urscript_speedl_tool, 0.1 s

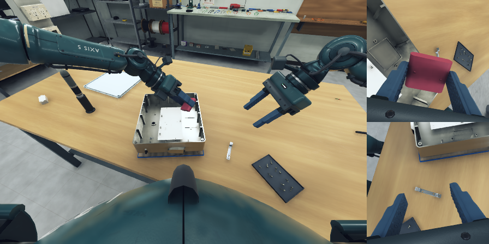R 216 289 291, -53 85 0, -9 -6 99, 64. L 11 312 376, 72 70 -2, 50 -53 -69, 57. Base. Head 0 48. Camera 500, 0 74 67, 100 0 0

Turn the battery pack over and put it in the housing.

speedl(in_tool([-0.156, -0.063, -0.041, 0.15, -1.13, -0.12]), a=5) # right
rq_move(107) # right
speedl(in_tool([0.011, -0.047, 0.062, 0.55, -0.75, 0.92]), a=5) # left
rq_move(151) # left
set_base([0.000, 0.000, 0.00])
set_head([0.00, 0.00])
